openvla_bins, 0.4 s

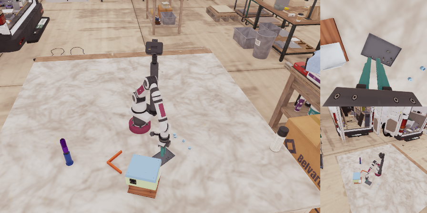R 18 309 1552, -4 77 64, 47 -55 69, 14. Camera 1292, 3 -78 -63

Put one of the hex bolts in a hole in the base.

138 138 148 129 91 98 44
